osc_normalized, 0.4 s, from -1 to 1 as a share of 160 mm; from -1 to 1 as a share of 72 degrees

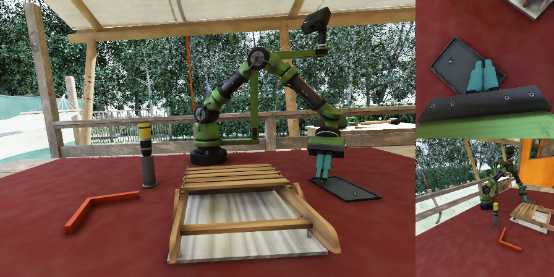R 306 348 28, 53 -36 -77, -57 -82 0, 6. Camera 864 39 243, -99 -4 -16, -4 100 -5

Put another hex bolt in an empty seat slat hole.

[0.046, -0.100, 0.118, 0.080, 0.065, -0.305, 1.00]
